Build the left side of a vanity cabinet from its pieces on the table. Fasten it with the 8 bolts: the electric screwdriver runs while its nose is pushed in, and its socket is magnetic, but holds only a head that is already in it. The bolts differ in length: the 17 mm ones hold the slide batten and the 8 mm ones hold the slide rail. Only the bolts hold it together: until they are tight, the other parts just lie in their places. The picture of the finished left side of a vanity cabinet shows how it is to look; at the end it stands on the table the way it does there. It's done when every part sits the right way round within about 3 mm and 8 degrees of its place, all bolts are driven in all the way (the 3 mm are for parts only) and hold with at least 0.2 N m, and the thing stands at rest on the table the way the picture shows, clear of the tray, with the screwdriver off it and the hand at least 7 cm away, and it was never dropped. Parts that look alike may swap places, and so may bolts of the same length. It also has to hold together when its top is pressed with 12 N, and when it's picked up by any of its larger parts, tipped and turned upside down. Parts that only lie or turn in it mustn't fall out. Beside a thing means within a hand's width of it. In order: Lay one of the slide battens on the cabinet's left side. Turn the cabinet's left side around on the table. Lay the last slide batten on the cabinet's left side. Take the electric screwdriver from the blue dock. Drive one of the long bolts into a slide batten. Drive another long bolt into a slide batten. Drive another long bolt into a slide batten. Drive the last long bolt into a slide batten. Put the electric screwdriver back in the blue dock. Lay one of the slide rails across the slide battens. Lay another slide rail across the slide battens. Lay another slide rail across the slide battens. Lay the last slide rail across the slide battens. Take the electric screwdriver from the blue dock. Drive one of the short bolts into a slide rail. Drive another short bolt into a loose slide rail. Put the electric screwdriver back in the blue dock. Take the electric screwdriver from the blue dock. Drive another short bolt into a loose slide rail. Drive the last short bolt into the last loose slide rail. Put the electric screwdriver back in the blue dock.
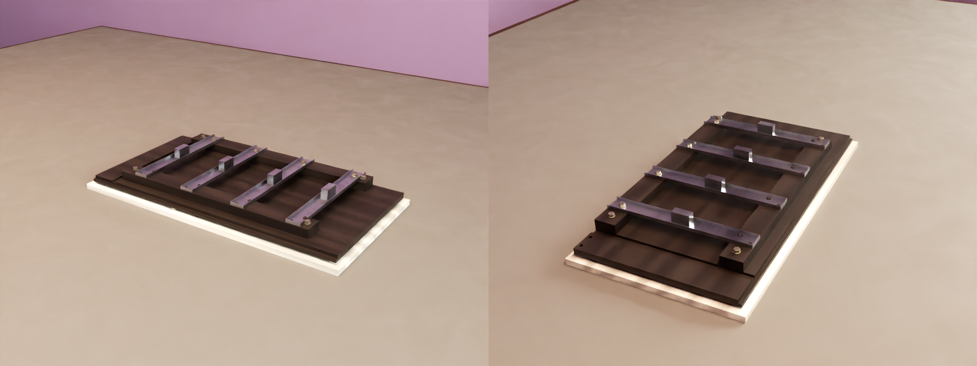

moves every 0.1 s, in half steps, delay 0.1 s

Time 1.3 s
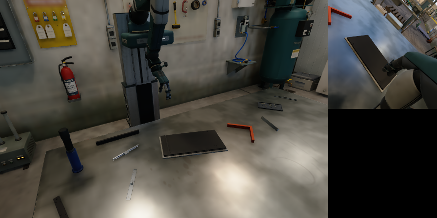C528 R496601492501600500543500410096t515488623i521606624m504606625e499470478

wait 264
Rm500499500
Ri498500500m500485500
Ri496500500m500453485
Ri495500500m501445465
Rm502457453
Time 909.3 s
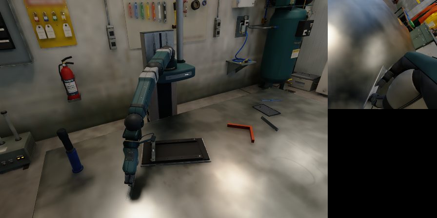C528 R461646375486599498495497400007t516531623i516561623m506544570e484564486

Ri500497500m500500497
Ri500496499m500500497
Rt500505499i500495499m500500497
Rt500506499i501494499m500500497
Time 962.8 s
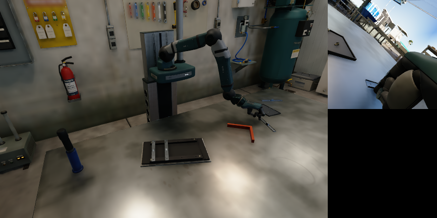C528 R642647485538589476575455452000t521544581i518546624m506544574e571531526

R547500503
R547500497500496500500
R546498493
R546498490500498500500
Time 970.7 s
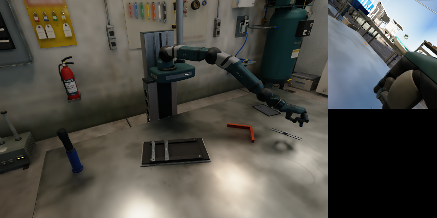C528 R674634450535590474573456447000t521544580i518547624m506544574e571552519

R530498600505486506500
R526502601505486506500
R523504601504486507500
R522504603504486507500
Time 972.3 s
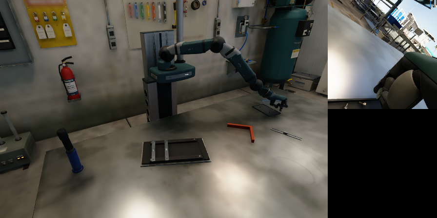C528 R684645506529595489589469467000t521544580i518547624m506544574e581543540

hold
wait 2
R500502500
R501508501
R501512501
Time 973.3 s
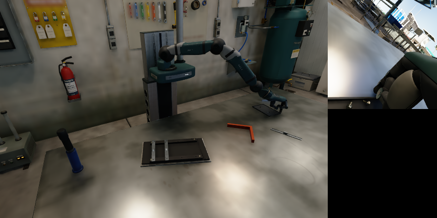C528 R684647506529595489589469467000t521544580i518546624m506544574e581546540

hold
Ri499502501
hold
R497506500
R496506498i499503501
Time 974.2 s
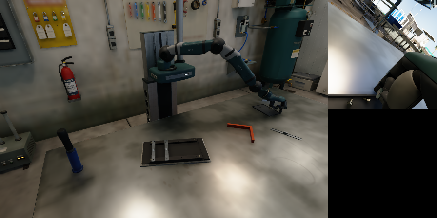C528 R682647505530595489589468466000t521544580i517551625m506544574e581544540

R487506495i500499500
R486506494i500499500
R486506491i500498499
R486504491i500496499
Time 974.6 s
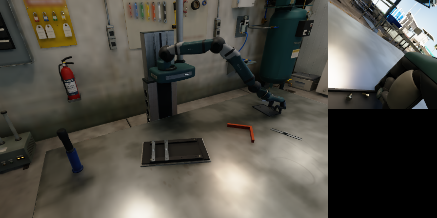C528 R681647505529595489589469466000t521544580i516553626m506544574e581543539

R486504491500502503500i500497499
R486504491i501495499
R486504491500502500500i501494498
R486506491500502500500i501493498
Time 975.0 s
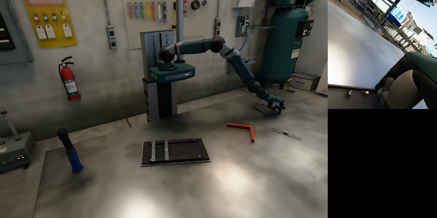C528 R679647504529595488588469465000t521544580i516555626m506544574e580542539

R486504491i501491497
Ri501489497
hold
Ri501491497
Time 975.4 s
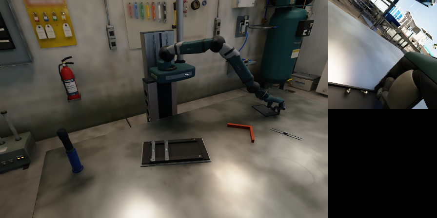C528 R678647503529595488588468464000t521544580i517551625m506544574e580541538

Ri502490496
R494506500
Ri502489496
R497500503
R500490503
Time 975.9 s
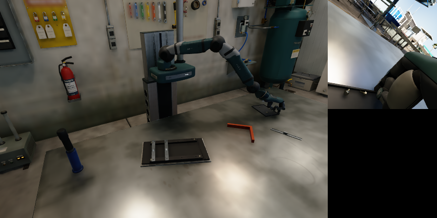C528 R678647502529595488588468464000t521544580i517550625m506544574e580541538

R501472501i501490496
R499454499
R499448499i500498499
R500454500i499503501
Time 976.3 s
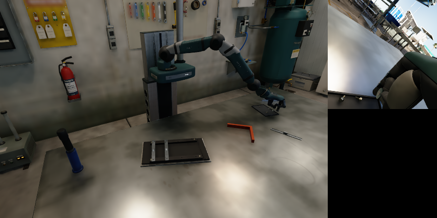C528 R678640503529595488588469464000t521544580i518541622m506544574e579535539

R500470500i499505502
Ri499506502
hold
hold
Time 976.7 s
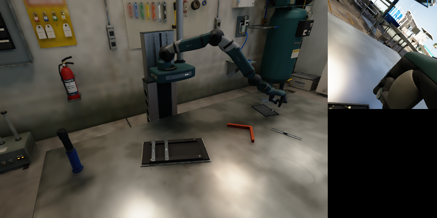C528 R678635503529595488588469464000t521544580i518546624m506544574e578532539

hold
Ri500501501
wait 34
Rt500501501i500501501
Rt499500513i498513503
Rt497486535i497530504
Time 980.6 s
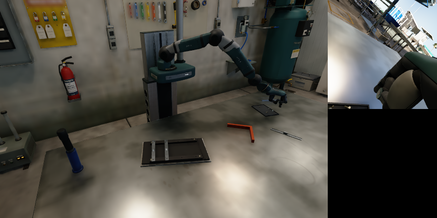C528 R678635503529595488588469464000t521544587i517554626m506544574e578532539

Rt495458542i498543502
Rt495447529i499542498
Rt497456510
Rt499480500i500514497
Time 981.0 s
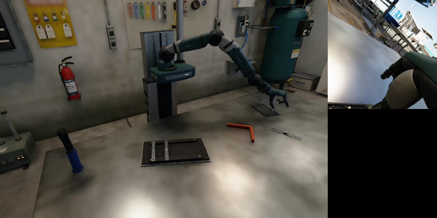C528 R678635503529595488588469464059t515496625i515597626m506544574e578532539

Rt500493499i500509498
Rt500497499
hold
hold
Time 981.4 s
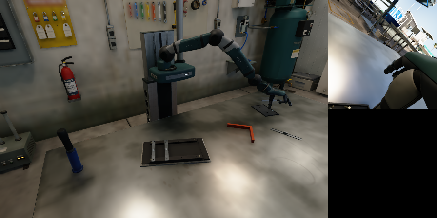C528 R678635503529595488588469464071t515489623i515605624m506544574e578532539

R505500512500498503500t500515501i500482502
R514498533501494507500t500516501
R528496559504490513500t500515501i500484501
R540494578504486519500t500511500i500488500
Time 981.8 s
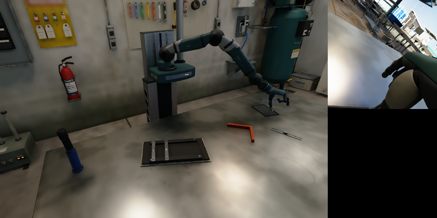C528 R682635511523597491592476469046t515504624i515587625m506544574e579533542

R545494592503482521500t500513500i500488500
R545496601503482521500t500513500i500488500
R542498603503482521500t500511500i500494500
R536498600503482521500t500508500i500495500
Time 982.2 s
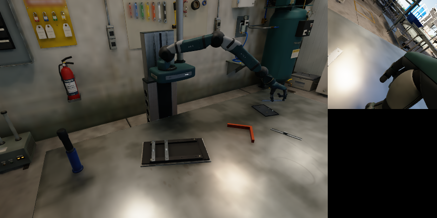C528 R690634532508600496598491481026t515518625i515575625m506544574e583538550

R528500586502484517500t500501499i500495499
R520500566501488513500t501513497i502481496m500500498
R511500541501492507500t502526492i504470490m500500497
R505500520t502527492i504473491m500500497
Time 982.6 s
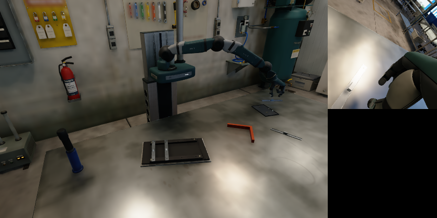C528 R694634543500600497599500489000t516536620i518551619m506544572e585544556

R501500507501500501500t499492503i498514504m500500502
Rm500500502
R500500500500500500500t499484504m500500502
Rm500500501
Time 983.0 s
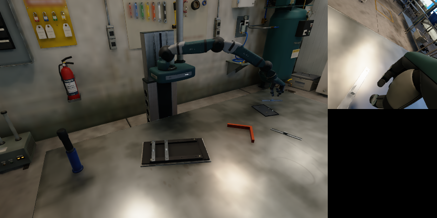C528 R694634544499600497599500489017t515525624i515569626m506543574e586545557

Ri500502500
R500498500
hold
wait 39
R500506506
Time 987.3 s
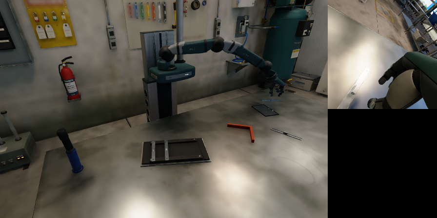C528 R694634544499600497599500489021t515522624i515571626m506543574e586545557

R499518517500498497500
R499530528499496496500
R500536533499494496500
R500536527
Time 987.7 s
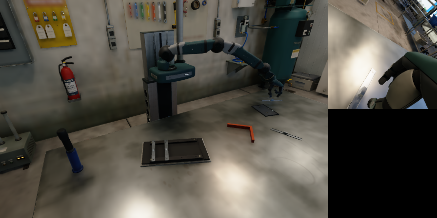C528 R694641549502600497600498492021t515522624i515571626m506543574e586547559

R501532516
R500522506
R499512501
hold
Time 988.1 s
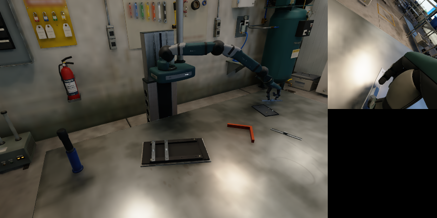C528 R694645551502600497600498492021t515522624i515571626m506543574e587551560

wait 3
R500500500
R500504500
hold
R499502499
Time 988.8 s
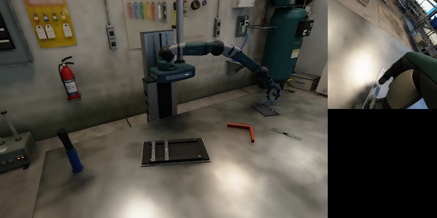C528 R694645551502600497600498492021t515522624i515571626m506543574e587552560

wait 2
R500500500
hold
R500502500
R501502501
R501502501
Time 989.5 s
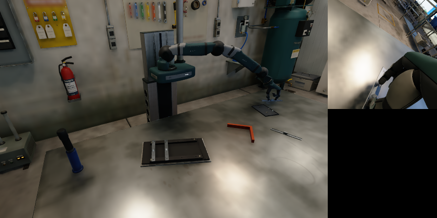C528 R694645550502600497600498492021t515522624i515571626m506543574e587552560

R500502500
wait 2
R500502500
Rt500504500i500496500
Ri500496499m500500499
R499502499t501508499i501492499m500500497
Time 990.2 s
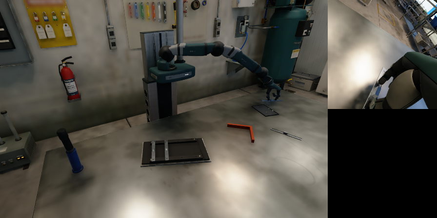C528 R694645551502600497600498492019t515523624i515570626m506543574e587552560

Rt501511498i501490498
Rt501510498i501491498m500500497
Rt499498501i499504501m500500502
Rt499494501
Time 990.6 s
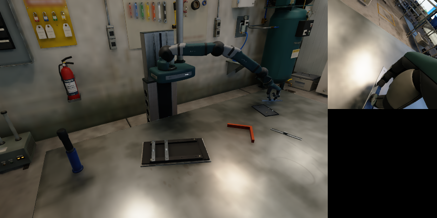C528 R694646550502600497600498492007t516531623i516562624m506543571e587552560

Rt499493502i498507502
R500502500t499501501i499497500
Rt500504501i500494500m500500501
Rt500506500i501493500
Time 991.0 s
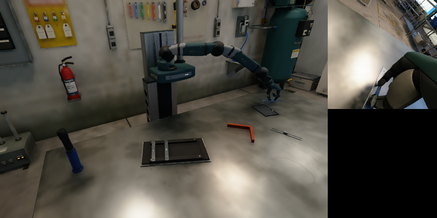C528 R694645550502600497600498492011t515528625i515564626m506543574e587552560

Rt500507500i501494500
Rt500507499i501494500
Rt500503499i500497499
Rt501507498i501493498m500500499
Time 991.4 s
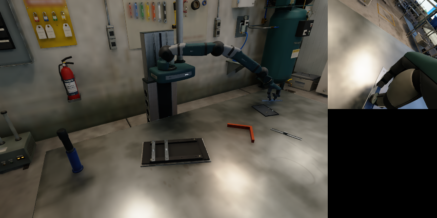C528 R694645550502600497600498492005t515532625i516560626m506544573e587552560

Rt501511496i501490496m500500497
Rt501513496i502489496
Rm500500497
Rt501511497m500500497
R500502500m500500497
Rm500500497
Rm500500497
Rm500500497
R500500500m500500497
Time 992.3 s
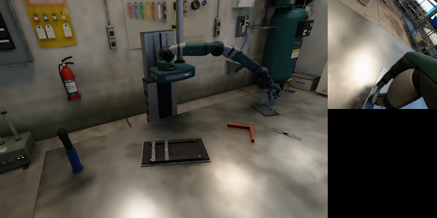C528 R694645550502600497600498492005t515532624i516560625m507544567e587552560

Rm500500497
Rm500500497
R500498500m500501498
Rm500501498
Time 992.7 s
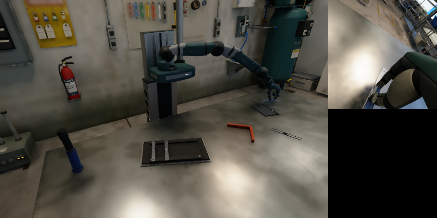C528 R694645550502600497600498492005t515532624i516560625m507544564e587552560

R499498501
hold
hold
hold
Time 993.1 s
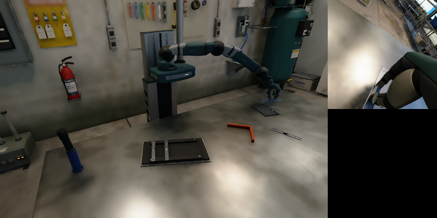C528 R694645551502600497600498492006t515532624i516560625m507545562e587551560

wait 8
R500486500
R499464501
R497438494
R495422480500504500500t502511497
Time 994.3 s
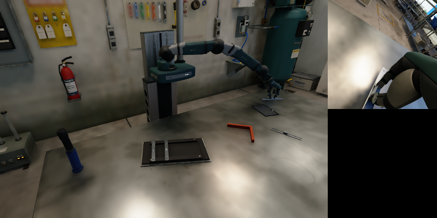C528 R694639550502600497600497492006t515532624i516560625m507545562e586545560

R488432451500508500500
R477464420500512500500
R470492400500516500500
R466500393500518500500
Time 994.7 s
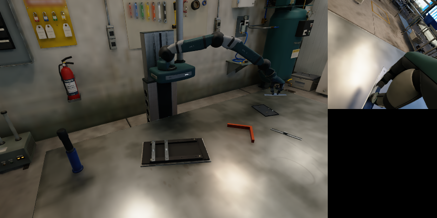C528 R689630533503600497598497482006t516532625i516560625m507545562e583536553

R458498394500518500500
R451498395500516500500
R450498399500516500500
R448496401500518500500
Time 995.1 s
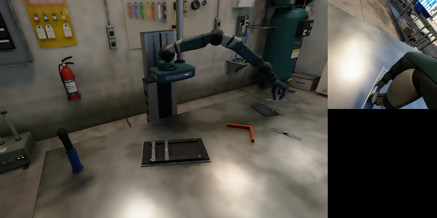C528 R679630512503600497595497470006t516532625i516560625m507545562e579531544

R445496400501518501500
R444500402501518501500
R443502403500516500500
R441500405500516500500
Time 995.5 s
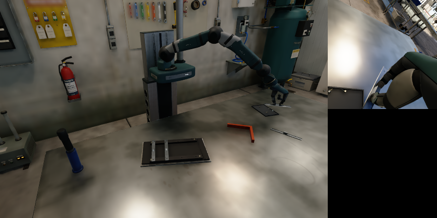C528 R668630493502600497591497458006t516532625i516560625m507545562e575528536

R437496406500518500500
R434496409500518500500
R431498411500518500500
R428498411500518500500
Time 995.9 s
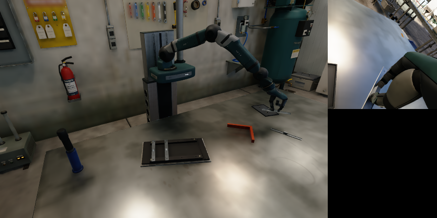C528 R654629474502600497585497447006t516532625i516560625m507545562e569524527

R427500415500518500500
R425502420500518500500
R421504421501518501500
R414500422500518500500
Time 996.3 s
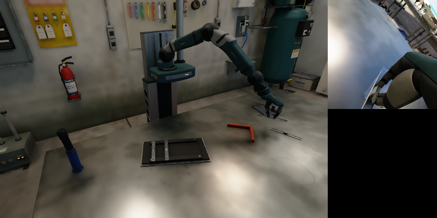C528 R640630460501600497578497437006t516532625i516559625m507545562e562522520

R409498426500518500500t500512497
R409498432500518500500
R409500435500518500500
R406500437500518500500t501511497
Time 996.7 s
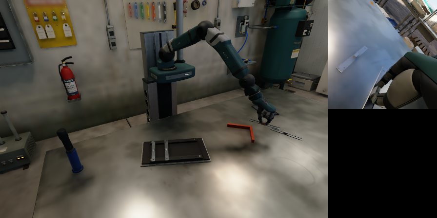C528 R622629446502600497569497428006t515532625i516560625m507545562e554519514

R404500441501518501500
R406498446500518500500
R403498448500518500500
R397498451500520500500
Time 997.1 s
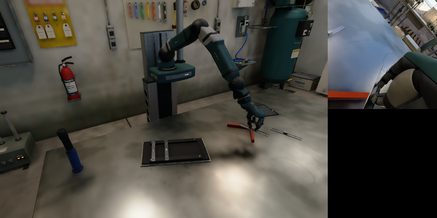C528 R602629435501600497559497419006t515532625i516560625m507545562e545516509

R398496453500520500500
R400496454500520500500
R397498457501518501500t502511497
R391500462501520501500
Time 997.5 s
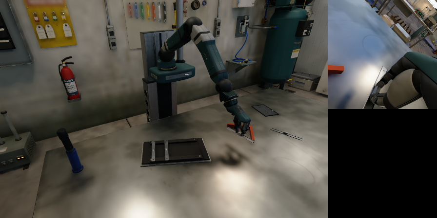C528 R582629426501600497546497411006t515532625i516560625m507545562e536513505

R388502468500520500500
R389502472500520500500
R390504476500520500500
R389504481500520500500
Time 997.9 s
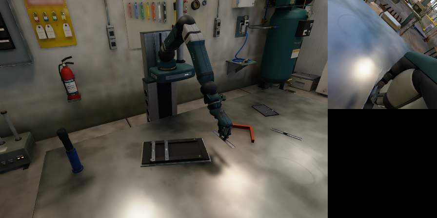C528 R559629420501600498533497406006t516532625i516560625m507545562e526511502

R387502485500520500500
R389498489500520500500
R390498493500520500500
R390500496500520500500
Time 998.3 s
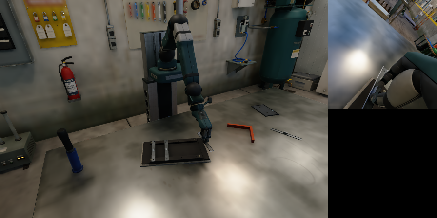C528 R534630418501600497517497401006t516532625i516560625m507545562e516509501

R394502498500520500500
R397504503500518500500
R416512507501514501500
R447524505501510501500
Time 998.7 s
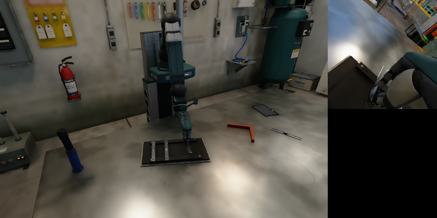C528 R516631419501600498505497400006t516532625i516560625m507545562e507508501

R474526502
hold
hold
hold
